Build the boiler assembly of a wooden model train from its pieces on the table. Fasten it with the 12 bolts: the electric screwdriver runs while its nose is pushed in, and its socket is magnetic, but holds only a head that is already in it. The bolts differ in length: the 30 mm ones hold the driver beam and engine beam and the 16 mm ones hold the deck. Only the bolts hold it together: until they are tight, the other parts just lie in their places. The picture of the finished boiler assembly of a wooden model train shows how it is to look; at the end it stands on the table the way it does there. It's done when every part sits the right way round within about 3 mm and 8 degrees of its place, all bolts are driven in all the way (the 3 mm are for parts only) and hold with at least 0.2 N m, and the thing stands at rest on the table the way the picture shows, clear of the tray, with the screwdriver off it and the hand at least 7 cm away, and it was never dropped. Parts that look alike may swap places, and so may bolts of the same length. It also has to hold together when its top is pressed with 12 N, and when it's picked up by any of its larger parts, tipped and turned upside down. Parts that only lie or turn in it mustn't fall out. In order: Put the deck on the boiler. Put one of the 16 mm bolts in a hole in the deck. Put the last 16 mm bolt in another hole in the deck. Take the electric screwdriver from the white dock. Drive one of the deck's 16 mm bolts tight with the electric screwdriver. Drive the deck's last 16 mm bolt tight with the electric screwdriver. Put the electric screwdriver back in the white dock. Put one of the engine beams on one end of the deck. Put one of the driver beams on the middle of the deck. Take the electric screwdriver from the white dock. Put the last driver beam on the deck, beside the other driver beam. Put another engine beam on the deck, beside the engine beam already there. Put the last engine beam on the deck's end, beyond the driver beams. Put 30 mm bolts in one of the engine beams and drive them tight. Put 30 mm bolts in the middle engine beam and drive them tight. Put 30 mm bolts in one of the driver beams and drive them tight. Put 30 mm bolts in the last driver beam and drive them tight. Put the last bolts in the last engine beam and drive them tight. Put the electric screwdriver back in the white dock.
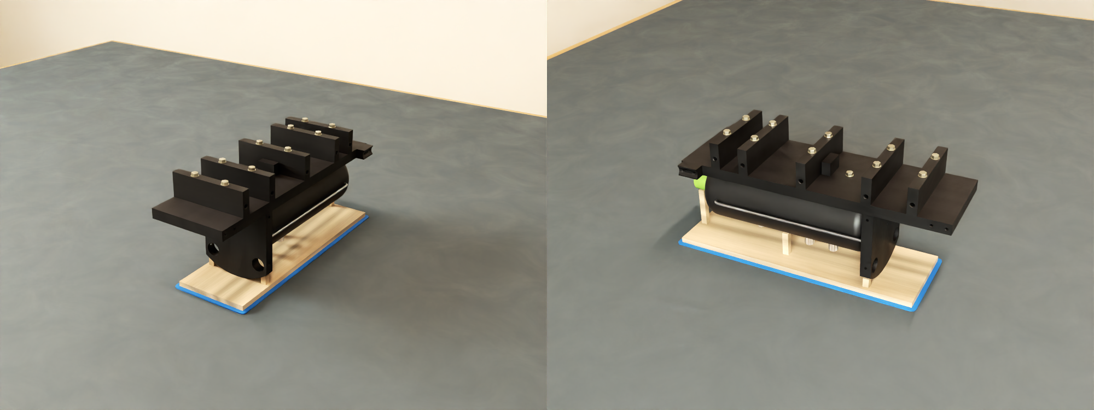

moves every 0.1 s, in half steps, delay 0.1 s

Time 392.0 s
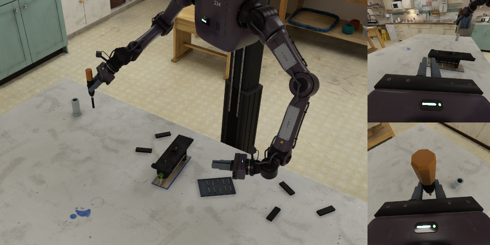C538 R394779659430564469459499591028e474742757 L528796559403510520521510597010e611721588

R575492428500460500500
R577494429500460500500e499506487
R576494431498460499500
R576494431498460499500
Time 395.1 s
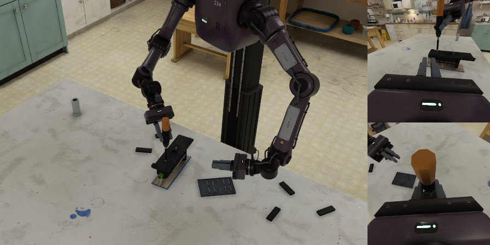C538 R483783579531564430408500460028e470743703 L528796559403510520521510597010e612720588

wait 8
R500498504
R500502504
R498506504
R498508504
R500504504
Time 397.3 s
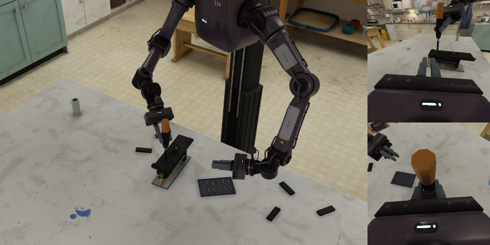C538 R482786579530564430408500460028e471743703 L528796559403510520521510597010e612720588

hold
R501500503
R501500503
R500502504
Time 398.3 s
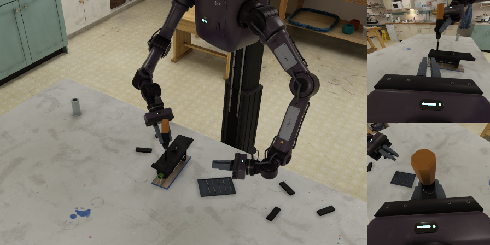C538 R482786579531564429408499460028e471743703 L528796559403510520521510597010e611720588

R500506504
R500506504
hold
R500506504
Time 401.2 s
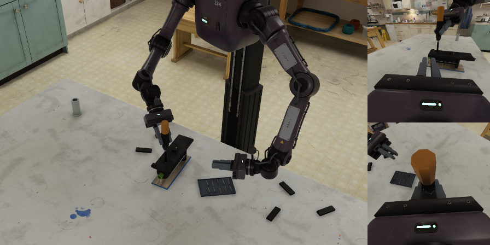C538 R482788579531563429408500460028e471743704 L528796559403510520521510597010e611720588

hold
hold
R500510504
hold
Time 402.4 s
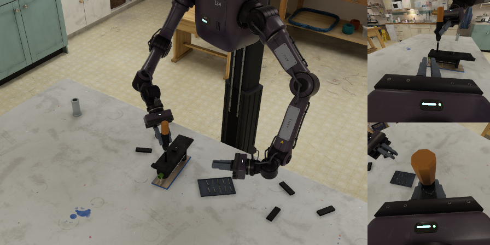C538 R482789579531563429408500460028e471743704 L528796559403510520521510597010e611720588

hold
hold
R500510504
hold
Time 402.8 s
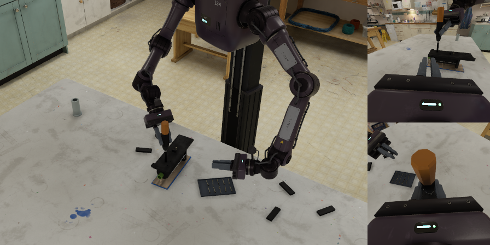C538 R482789579531563429408500460028e471743704 L528796559403510520521510597010e611720588

R499510506
hold
R501510507502500501500
hold
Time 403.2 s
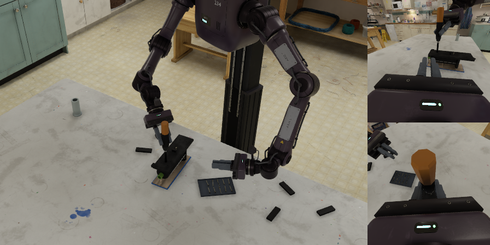C538 R482789579531563429408500460028e471743704 L528796559403510520521510597010e611720588

hold
R500510504
hold
hold
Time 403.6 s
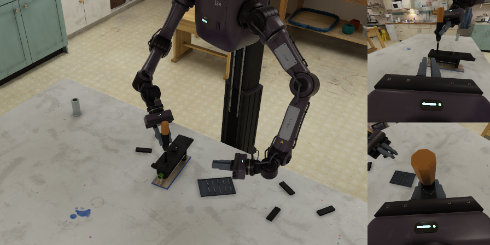C538 R482789579531563429409500460028e471743704 L528796559403510520521510597010e611720588

hold
R499510506
hold
hold
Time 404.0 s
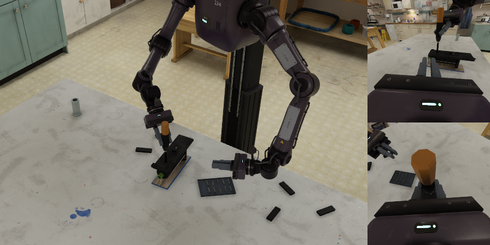C538 R482789579531563429409500460028e471743704 L528796559403510520521510597010e611720588

R500510504
hold
hold
hold
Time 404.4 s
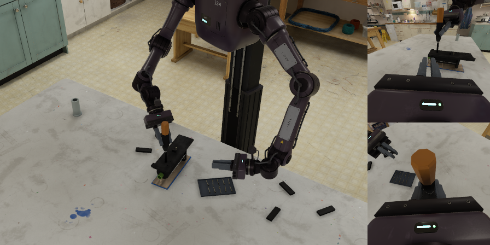C538 R482789579532563429409500459028e471743703 L528796559403510520521510597010e611720588

hold
hold
hold
hold
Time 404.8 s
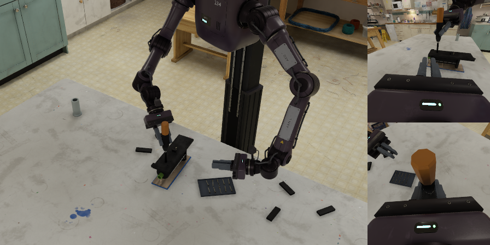C538 R482789579531563429409500460028e471743704 L528796559403510520521510597010e611720588

hold
hold
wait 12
R500506504
R501498503
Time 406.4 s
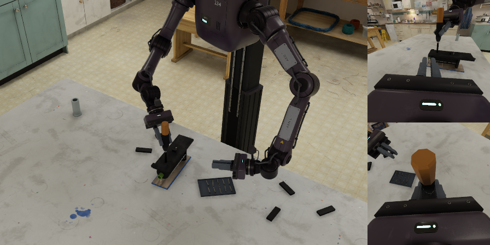C538 R482789579531563429409500460028e471743704 L528796559403510520521510597010e611721588

R501490503
R501484503
R503472508
R510458522
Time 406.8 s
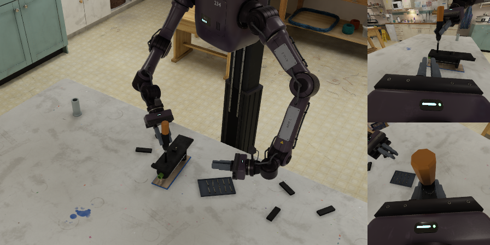C538 R482787579531564430408500460028e471743704 L528796558403510520521510597010e612720587

R521462542
R531466559
R537468571
R534472572
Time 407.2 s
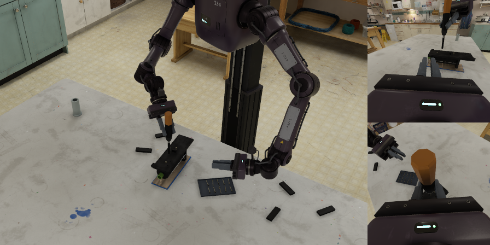C538 R487779589531564430408500460028e472747715 L528796559403510520521510597010e612720588

R529488559
R518514539
R509532519
R503532508
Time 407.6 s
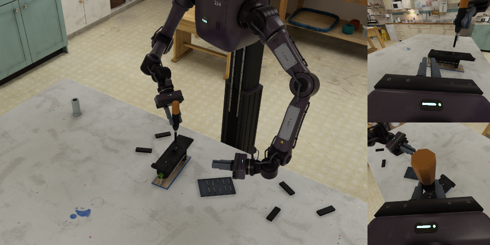C538 R493780600531564430408500460028e474749724 L528796559403510520521510597010e611721588

R501522503
hold
R500500504
hold
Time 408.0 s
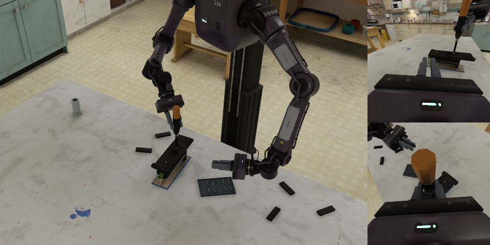C538 R493784600531564430408500460028e474749724 L528796559403510520521510597010e611720588

hold
hold
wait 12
R500500504
R500506504
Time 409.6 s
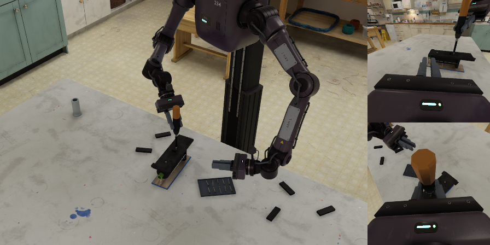C538 R493784600531564430408500460028e474749725 L528796559403510520521510597010e611720588

R500506504
R501502503
hold
hold
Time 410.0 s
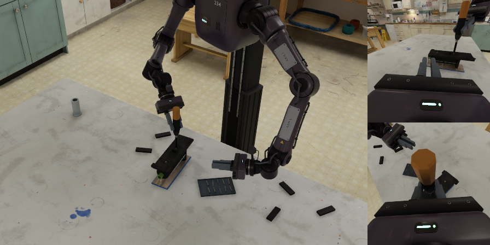C538 R493786600531564430408500460028e475749725 L528796559403510520521510597010e611720588

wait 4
R498496504
R498498504
R500500504
R500502504
R500502504
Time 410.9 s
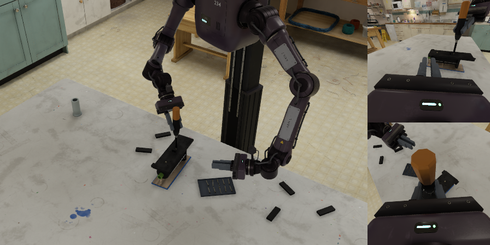C538 R493786600531564430408500460028e475749725 L528796559403510520521510597010e611720588

hold
R501502503
hold
R500500504502500501500
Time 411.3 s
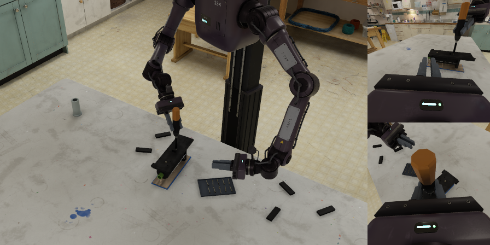C538 R493787600531564430408500460028e475749725 L528796559403510520521510597010e611721588

hold
hold
hold
R499502506
hold
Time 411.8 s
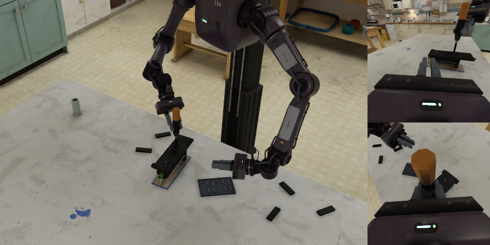C538 R493787600531564430408500460028e475749725 L528796559403510520521510597010e611720588

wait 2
R500504504
hold
R499504506
R499506506
hold
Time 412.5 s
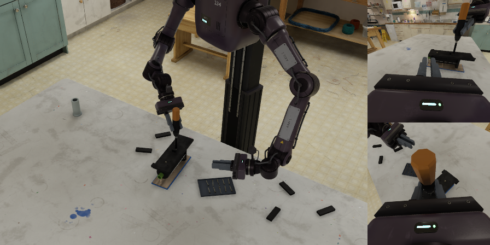C538 R493787600531563429408500460028e475749725 L528796559403510520521510597010e611721588

R501508507
hold
R501510507
R499512508
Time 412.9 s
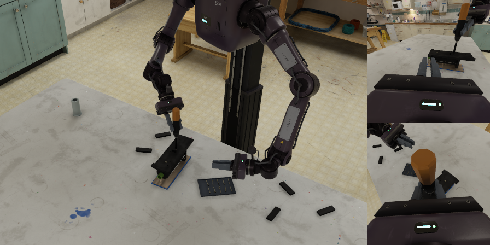C538 R493787600531563429408500460028e475749726 L528796559403510520521510597010e611721588

hold
R501510507
hold
hold
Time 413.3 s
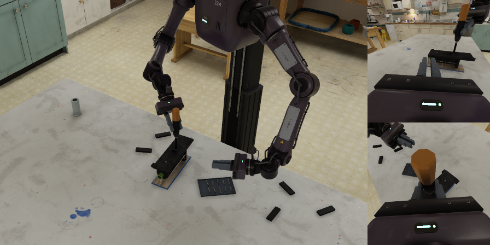C538 R493788600531563429408499460028e475749726 L528796559403510520521510597010e611721588

hold
R499510506
hold
hold
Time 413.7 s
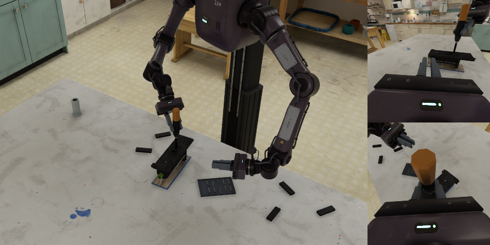C538 R493788600531563429408499460028e475749726 L528796559403510520521510597010e611721588

hold
hold
hold
R501510507
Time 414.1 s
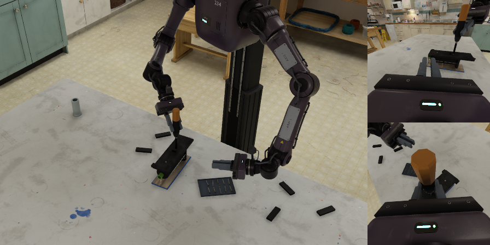C538 R493788600531563429408499460028e475749726 L528796559403510520521510597010e611721588

hold
R499510506
hold
hold
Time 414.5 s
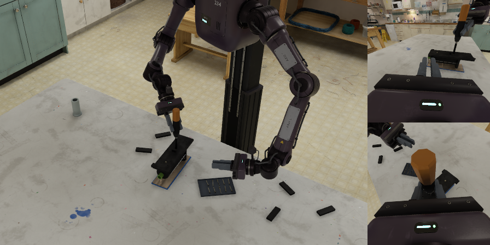C538 R493788600531563429409500460028e475749726 L528796559403510520521510597010e611721588

hold
hold
hold
R499510506
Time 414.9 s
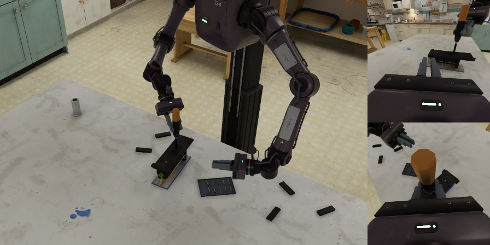C538 R493788600531563429409500460028e475749726 L528796559403510520521510597010e611721588

hold
R501510507
R501510507504500502500
hold
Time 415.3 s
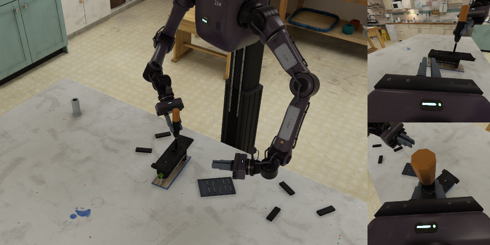C538 R493788600531563429408499460028e475749726 L528796559403510520521510597010e611721588

hold
R499510506
hold
hold
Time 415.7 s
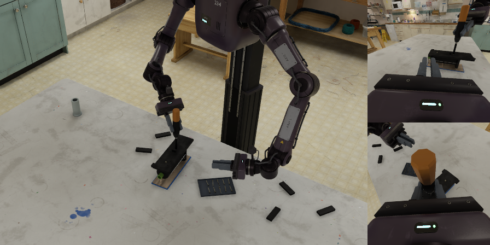C538 R493789600531563429409499460028e475749726 L528796559403510520521510597010e611721588

hold
hold
R499510506
hold
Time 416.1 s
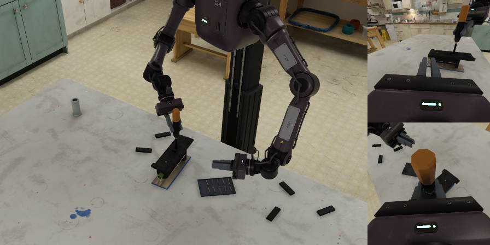C538 R493789600531563429409499460028e475749726 L528796559403510520521510597010e611721588

hold
R501510507
hold
hold
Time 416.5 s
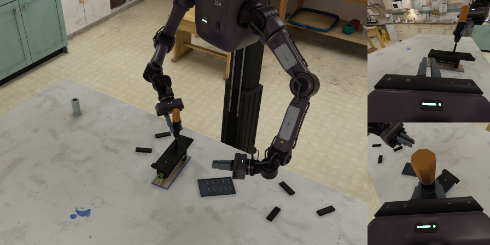C538 R493789600531563429409499460028e475749726 L528796559403510520521510597010e611721588

R499510506
hold
hold
hold
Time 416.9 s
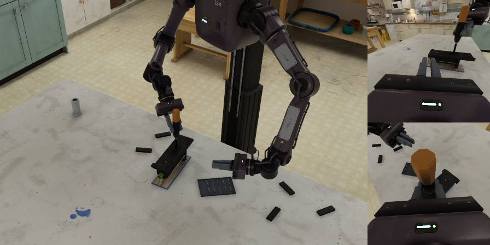C538 R493789600531563429409499460028e475749726 L528796559403510520521510597010e611721588

hold
hold
R500510509
hold
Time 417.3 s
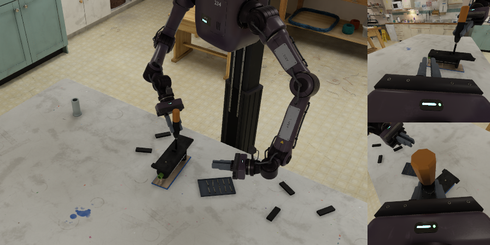C538 R493789600531563429409499460028e475749726 L528796559403510520521510597010e611721588

hold
hold
hold
hold
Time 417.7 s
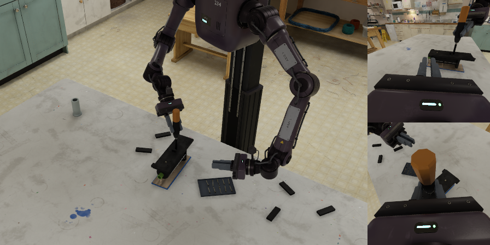C538 R493789600531563429409499459028e475749726 L528796559403510520521510597010e611721588

hold
hold
hold
hold
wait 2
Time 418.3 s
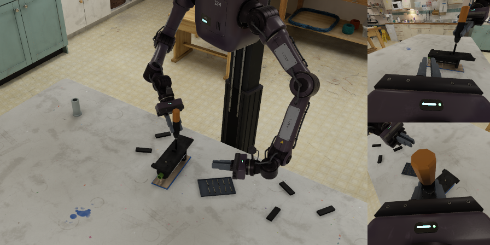C538 R493789600531563429408499460028e475749726 L528796559403510520521510597010e611720588

hold
hold
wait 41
R499508506
R500502504
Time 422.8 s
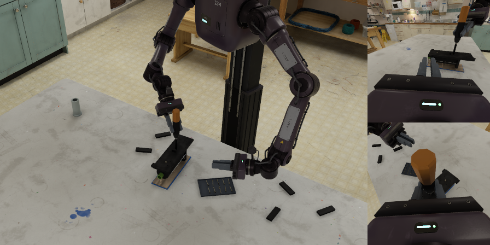C538 R493789600531563429408499460028e475749726 L528796559403510520521510597010e611720588

R500492504
R501482503
R493472506502504501500
R471466520502516501500
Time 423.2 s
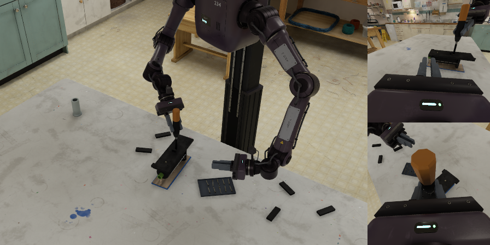C538 R492786600530564429408500461028e474749726 L528796558403510520521510597010e611720587

R449478537500530500500
R430488550498542499500
R418492558498548499500
R410494561500550500500
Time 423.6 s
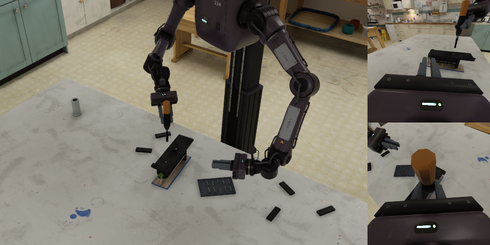C538 R478783610508565424401500489028e477749740 L528796559403510520521510597010e611720588

R407496562500552500500
R408496564497554501500
R407496566497554501500
R407498566499554502500
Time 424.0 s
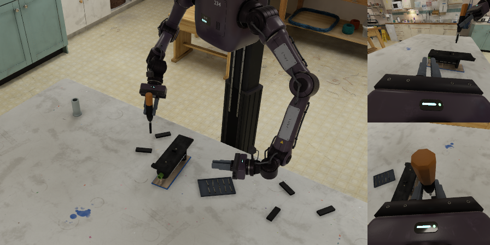C538 R457783624478564427404500529028e481746754 L528796559403510520521510597010e611721588

R409498567500554500500
R409496567500552500500
R408498569499552502500
R411498568499554502500
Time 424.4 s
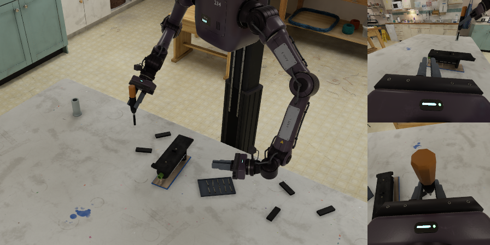C538 R437782638452564441423500564028e484745759 L528796559403510520521510597010e611721588

R412496571500554500500e488500493
R414496571500554500500
R414496571499554502500
R414496571501554503500
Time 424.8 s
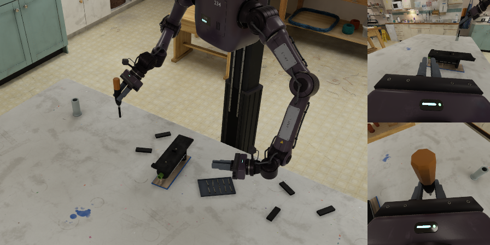C538 R418782654432565465454501589028e481745758 L528796559403510520521510597010e611721588

R414496571502552501500
R416496572500552500500
R418494573499552502500
R424496567501550503500
